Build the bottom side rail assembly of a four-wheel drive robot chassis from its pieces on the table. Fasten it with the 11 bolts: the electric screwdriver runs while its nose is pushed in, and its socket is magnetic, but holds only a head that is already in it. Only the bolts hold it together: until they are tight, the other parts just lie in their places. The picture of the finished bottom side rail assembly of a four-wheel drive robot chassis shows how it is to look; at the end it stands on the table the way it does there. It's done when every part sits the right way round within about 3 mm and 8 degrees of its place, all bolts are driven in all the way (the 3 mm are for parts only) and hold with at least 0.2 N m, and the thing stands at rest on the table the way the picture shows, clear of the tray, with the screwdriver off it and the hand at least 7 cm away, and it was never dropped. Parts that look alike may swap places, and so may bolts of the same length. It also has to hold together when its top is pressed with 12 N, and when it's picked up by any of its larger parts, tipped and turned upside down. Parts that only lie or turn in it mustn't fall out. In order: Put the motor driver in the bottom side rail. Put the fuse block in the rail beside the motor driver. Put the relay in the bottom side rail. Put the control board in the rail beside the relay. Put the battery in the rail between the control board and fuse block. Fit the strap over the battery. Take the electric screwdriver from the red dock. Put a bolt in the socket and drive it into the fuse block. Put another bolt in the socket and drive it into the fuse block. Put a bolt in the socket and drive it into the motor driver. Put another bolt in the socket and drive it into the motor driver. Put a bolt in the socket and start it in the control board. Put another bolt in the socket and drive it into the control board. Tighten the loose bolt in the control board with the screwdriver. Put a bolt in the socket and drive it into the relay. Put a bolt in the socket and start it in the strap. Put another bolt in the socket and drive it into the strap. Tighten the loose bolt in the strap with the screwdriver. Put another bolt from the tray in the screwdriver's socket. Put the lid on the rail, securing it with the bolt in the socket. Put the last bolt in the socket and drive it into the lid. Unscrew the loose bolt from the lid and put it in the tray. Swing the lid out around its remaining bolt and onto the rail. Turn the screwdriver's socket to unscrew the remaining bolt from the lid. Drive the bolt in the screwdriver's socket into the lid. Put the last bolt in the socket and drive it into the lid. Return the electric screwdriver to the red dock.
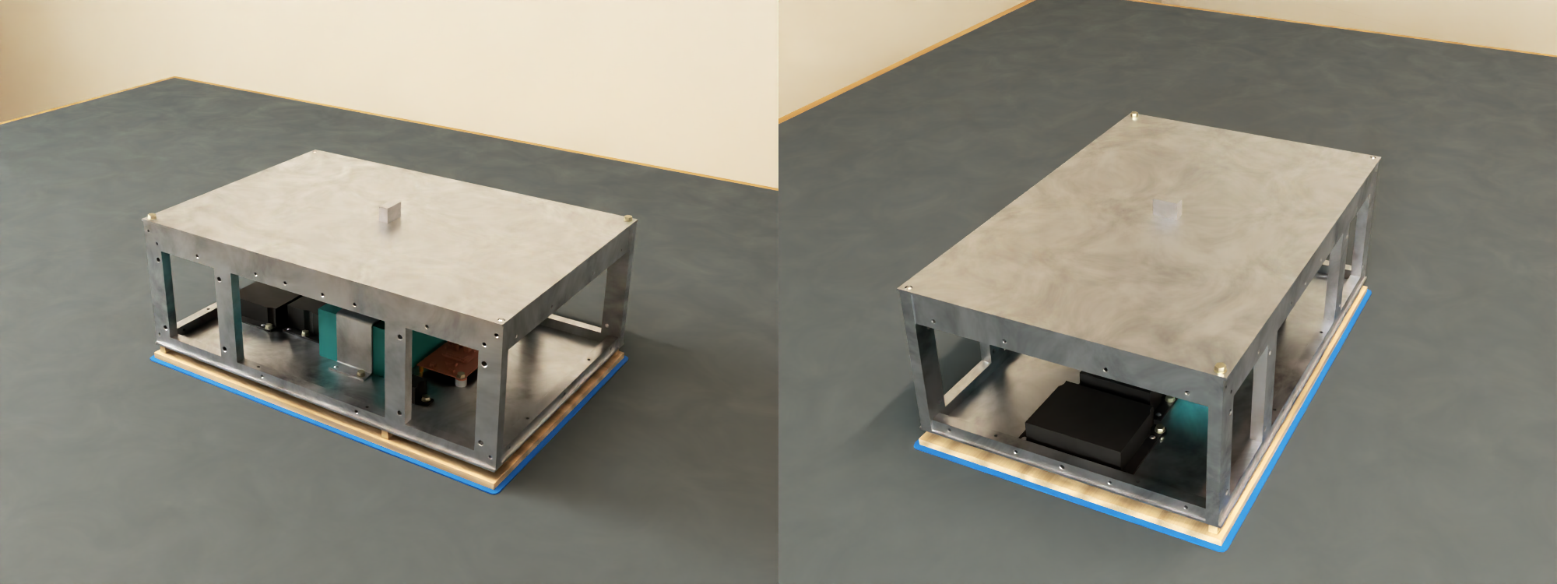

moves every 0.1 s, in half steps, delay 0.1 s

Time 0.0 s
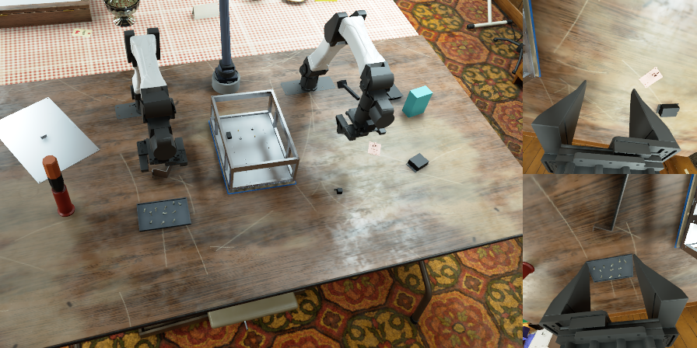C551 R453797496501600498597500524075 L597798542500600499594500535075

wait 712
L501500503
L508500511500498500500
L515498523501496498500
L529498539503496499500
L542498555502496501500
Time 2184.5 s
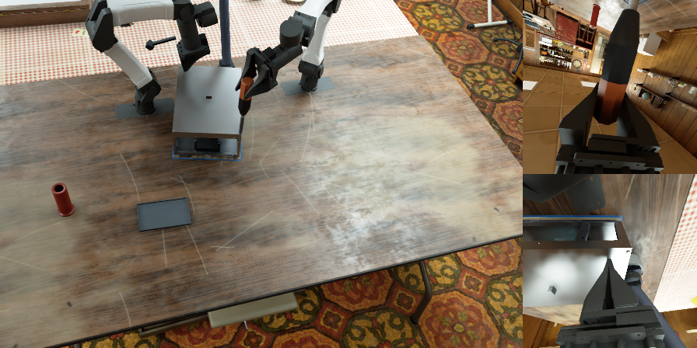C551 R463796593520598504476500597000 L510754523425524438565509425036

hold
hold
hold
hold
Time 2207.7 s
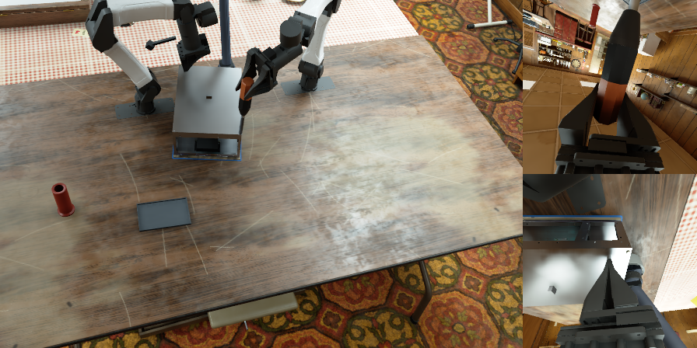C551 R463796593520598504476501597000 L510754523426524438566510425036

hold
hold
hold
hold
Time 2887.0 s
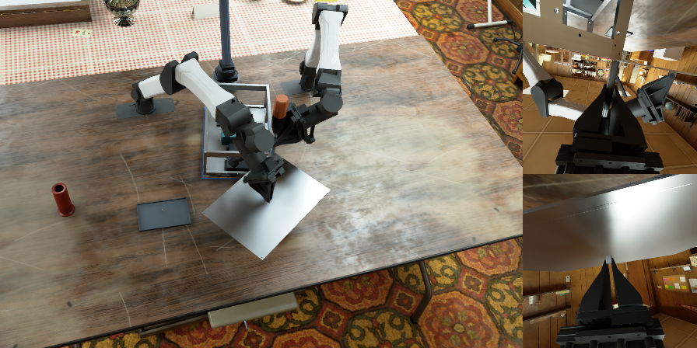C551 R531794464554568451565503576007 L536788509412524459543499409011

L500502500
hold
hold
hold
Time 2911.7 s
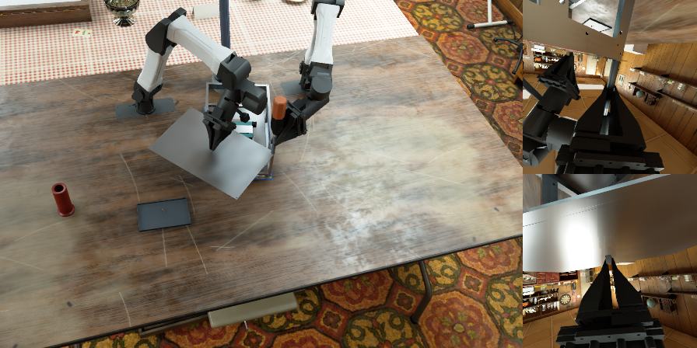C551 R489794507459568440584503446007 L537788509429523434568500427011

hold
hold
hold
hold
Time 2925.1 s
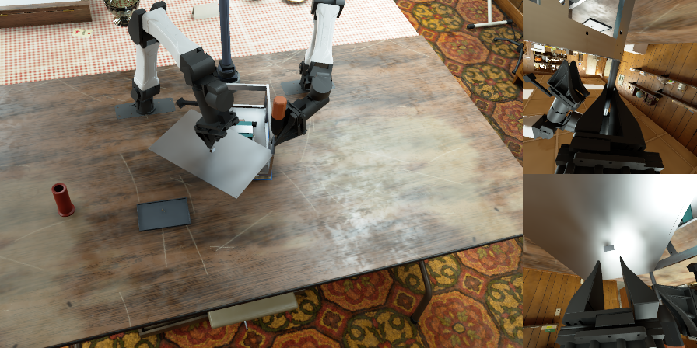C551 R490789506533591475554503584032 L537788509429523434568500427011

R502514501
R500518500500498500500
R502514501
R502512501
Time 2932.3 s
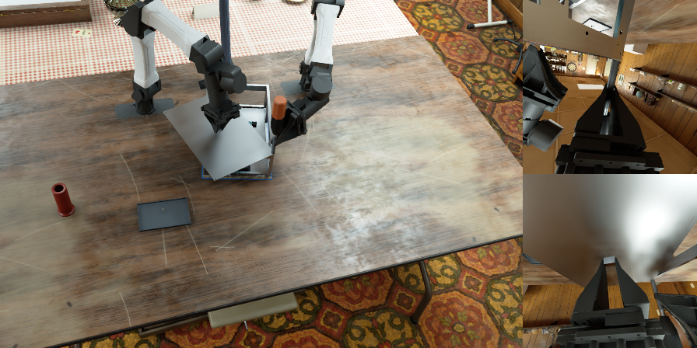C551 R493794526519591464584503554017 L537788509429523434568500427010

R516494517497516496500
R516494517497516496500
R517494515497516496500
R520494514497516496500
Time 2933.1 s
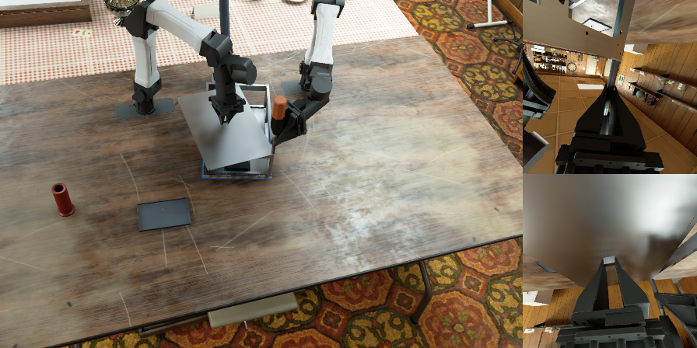C551 R497794534512591461593503536017 L537788509429523434568500427010

R520494514497516496500
R520494514496516498500
R520494514496516498500
R520496514497516496500
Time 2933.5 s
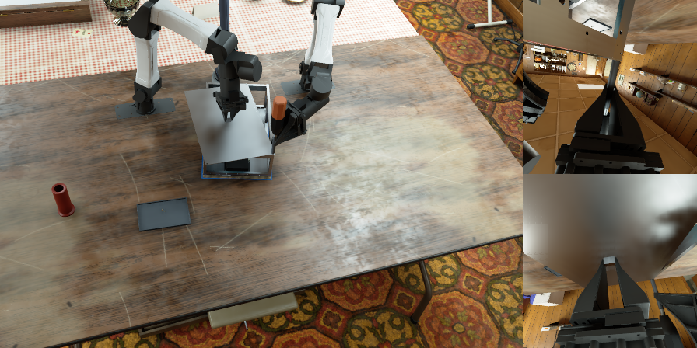C551 R500794538508591460596503526017 L537788509429523434568500427010

R520496514497516496500
R521496513497516496500
R516496508496512498500
hold
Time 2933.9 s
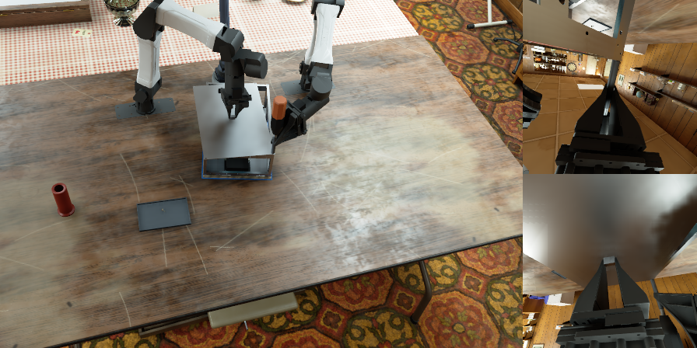C551 R503794541504591460599503516017 L537788509429523434568501427010

hold
hold
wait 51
R505496498499502497500
R511496501499506497500
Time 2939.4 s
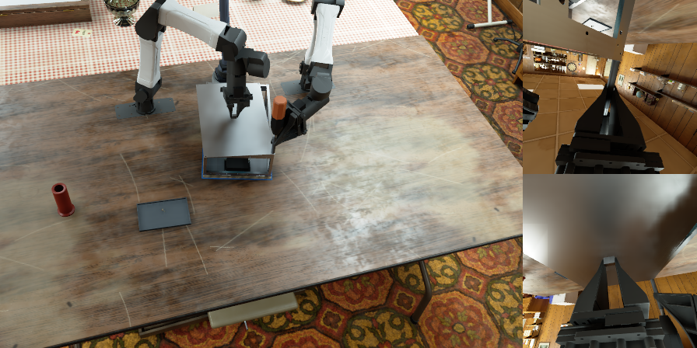C551 R504794542503591459599503514017 L537788509429523434568500427010

R514496503498508499500
R514496503496508498500
R513496502496508498500
R513496502497508496500
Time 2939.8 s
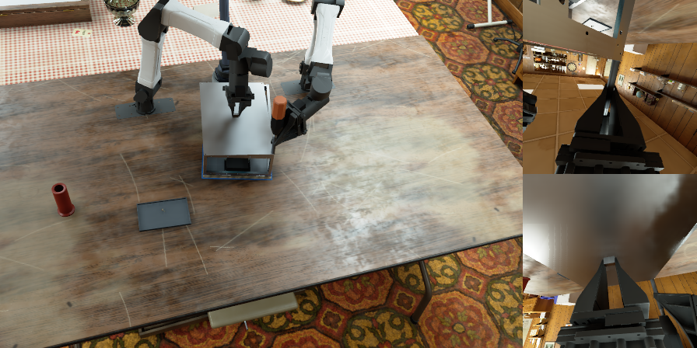C551 R505794543501591459599503510017 L537788509429523434568501427010

R513496502497508496500
R511496501
R510496498496506498500
R508496497
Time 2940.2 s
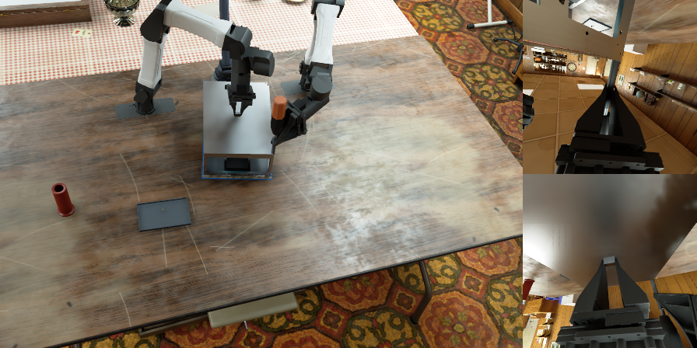C551 R507794545500591460600503506017 L537788509429523434568501427010

hold
hold
hold
hold
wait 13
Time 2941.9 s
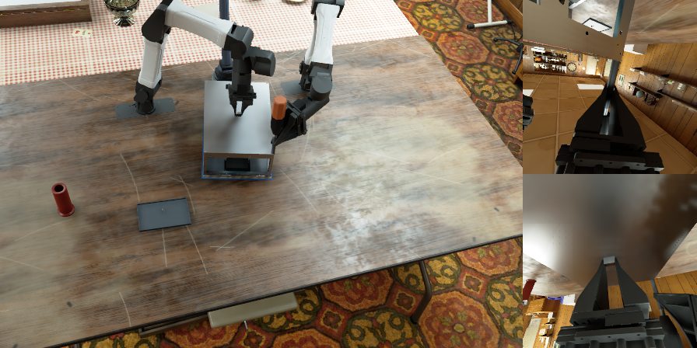C551 R507794545499591460600503504017 L537788509429523434568501427010

hold
hold
hold
hold
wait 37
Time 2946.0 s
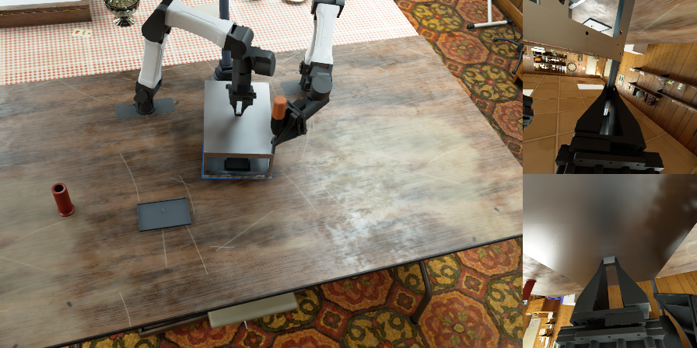C551 R507794545499591460600503504017 L537788509429523434568501427010

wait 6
R504498496
R504500497
R504500497498502499500
R503500499
R503500499
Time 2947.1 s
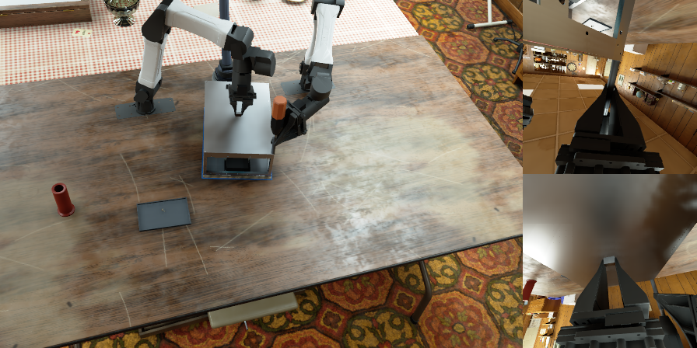C551 R507794545499591459600503504017 L537788509429523434568500427010

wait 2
R503500499501502498500
R502500501
R503502504
R504502502
R504504502
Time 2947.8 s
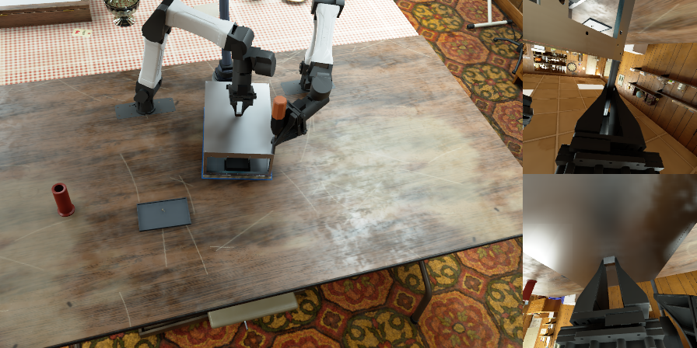C551 R507794545499591459600503504017 L537788509429523434568500427010

hold
R503504504503502499500
hold
hold
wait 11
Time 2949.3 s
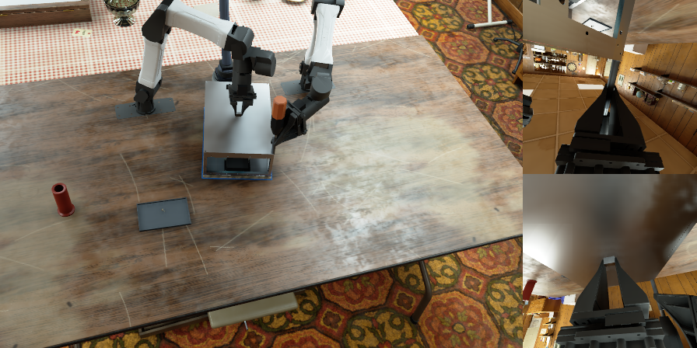C551 R507794545499591459600503504017 L537788509429523434568501427010

hold
hold
hold
hold
hold
hold
hold
hold
hold
hold
hold
hold
hold
hold
hold
hold
hold
hold
R501502503
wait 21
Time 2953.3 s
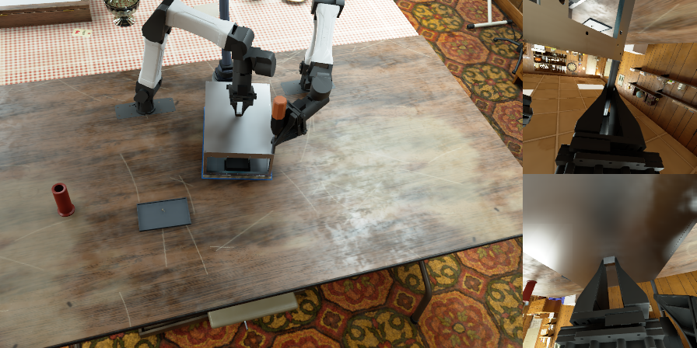C551 R508795545499591460600503503017 L537788509429523434568500427010

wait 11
R503502504
R506500505502502496500
R511500505503502495500
R517500506504502493500
R521498506503502490500
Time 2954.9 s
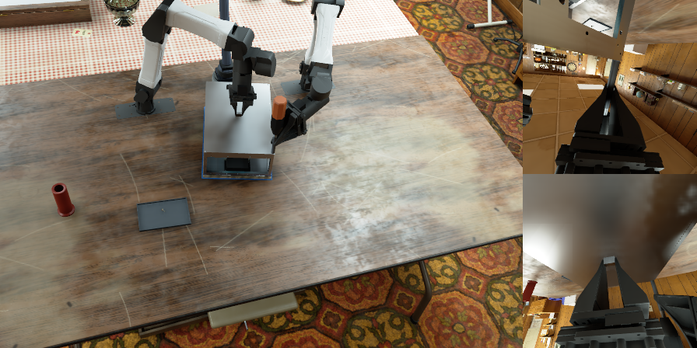C551 R508795545499592460600503503017 L537788509429523434568501427010

R523498507504502488500
R524500505
R524500505
R521500506
R515500505504502493500
R507502504502500496500
R502502501501500498500
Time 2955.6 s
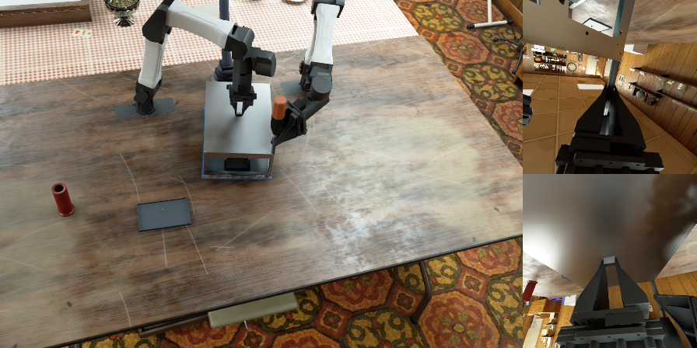C551 R508795545499592460600503503017 L537788509429523434568500427010

R499504502502500501500
hold
R500502504
hold
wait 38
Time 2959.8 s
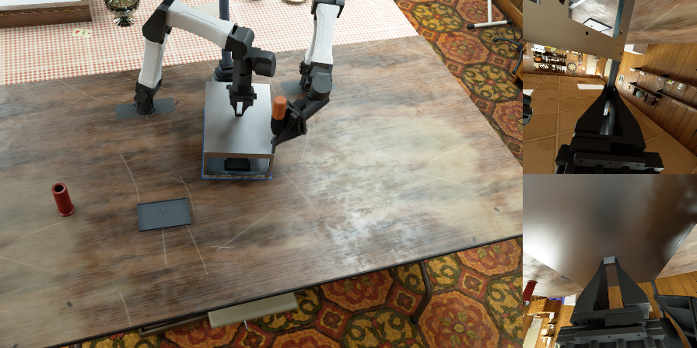C551 R508795545499592460600503503017 L537788509429523434568500427010

hold
hold
hold
hold
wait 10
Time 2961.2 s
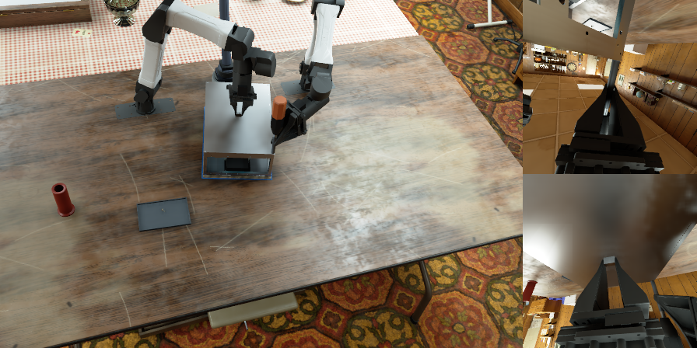C551 R508795545499592460600503503017 L537788509429523434568500427010

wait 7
R501500503500500500500
R502498501
hold
R502498501501500498515
R502500501501500498513
R502500501
hold
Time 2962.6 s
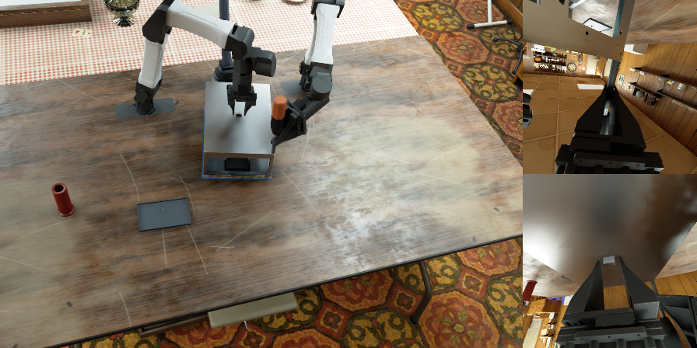C551 R508795545499592460600503503031 L537788509429523434568500427010

hold
hold
hold
hold
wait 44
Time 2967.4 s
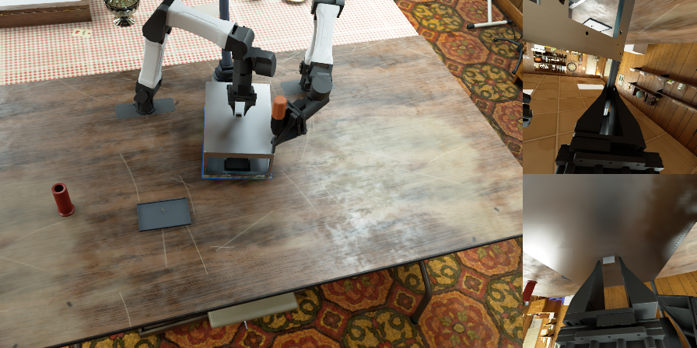C551 R508795545499592460600503503030 L537788509429523434568501427010

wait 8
L501500498500500500514
L501500498500500500508
L500500500
hold
hold
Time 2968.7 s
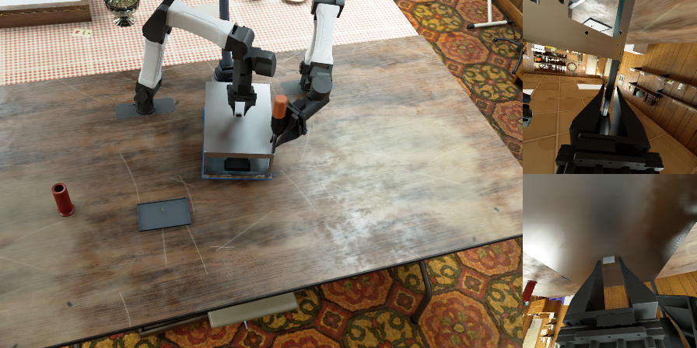C551 R508795545499592460600503503030 L537788509429523434568500427018

hold
hold
hold
hold
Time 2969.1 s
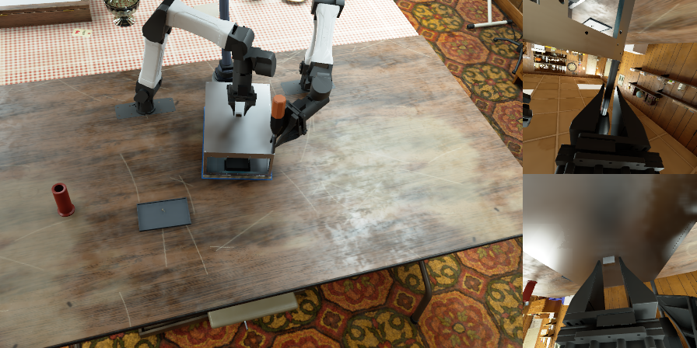C551 R508795545499592460600503503030 L537788509429523434568500427018

hold
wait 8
L500504500
L500508500497498501500
L501510498496496504500
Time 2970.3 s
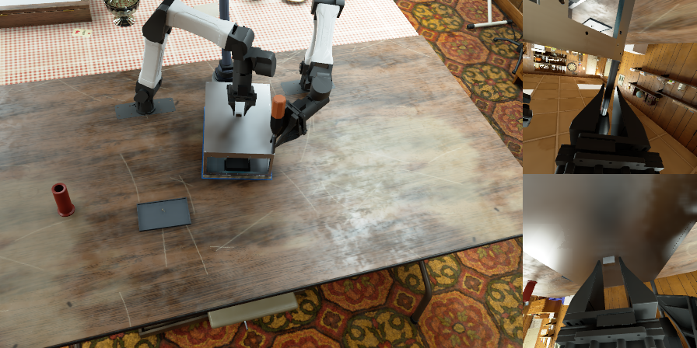C551 R508795545499592460600503503030 L537788509429523434568501427018

L501514498495496506500
L500516500491496509500
L501520503490494511500
L499518502490494511500
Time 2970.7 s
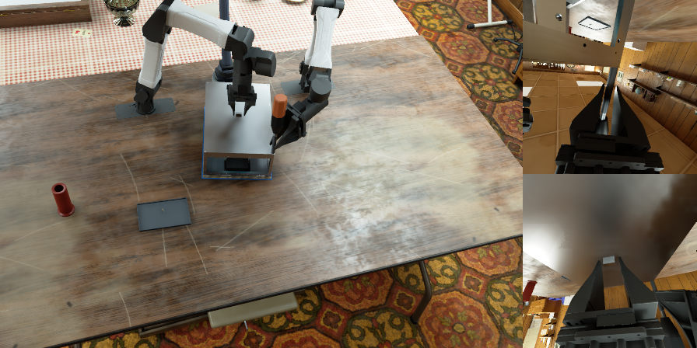C551 R508795545499592460600503503030 L536791509430518431570500428018

L501514503490494511500
L501510503
L501506503496498504500
hold
